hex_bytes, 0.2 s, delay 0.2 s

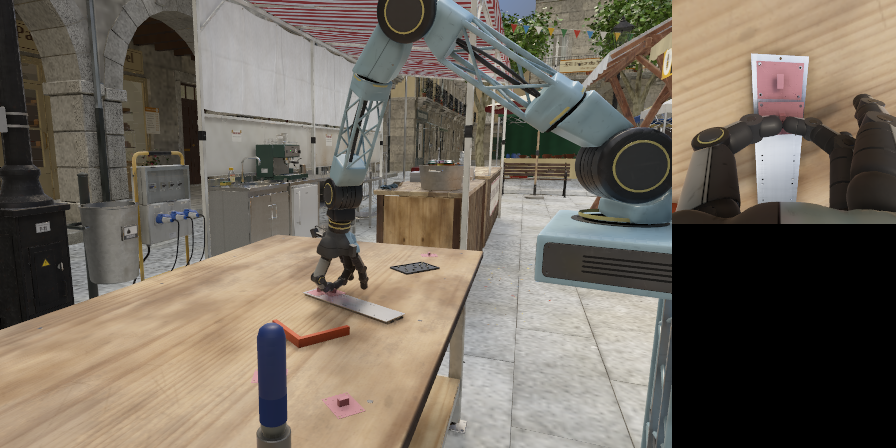R -8 383 1213, -9 98 19, 73 -7 68, 0, tips 0 -15 158, 30 98 175, 0 9 161, -30 94 176. Base. Camera 1177, 0 16 99, 100 0 0

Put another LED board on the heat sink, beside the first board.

7FA7F6826800800800FFF800800800800800800800800800800800800800800800
